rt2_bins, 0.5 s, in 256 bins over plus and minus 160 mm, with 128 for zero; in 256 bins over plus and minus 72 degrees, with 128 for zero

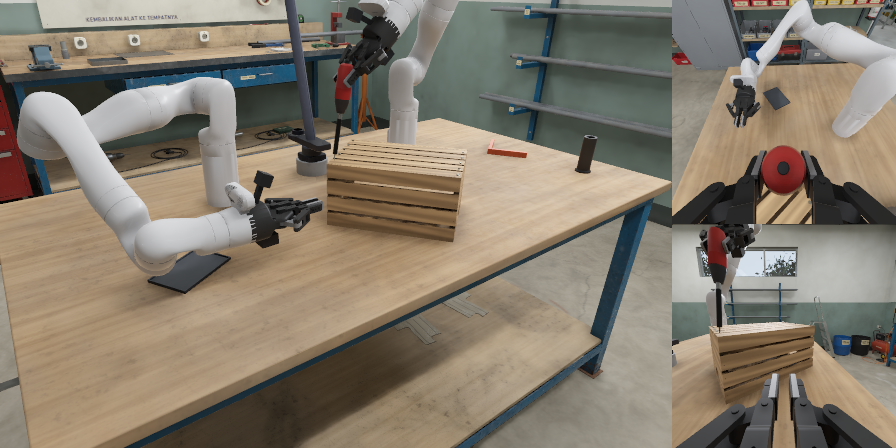R 481 -312 133, 0 100 0, 100 0 0, 11. L 336 -114 354, -3 -74 -67, -100 4 -1, 37. Camera 1245 -787 534, -73 52 -44, 58 82 0

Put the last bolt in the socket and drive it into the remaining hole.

0 128 128 128 128 128 128 222 128 120 126 133 128 127 174
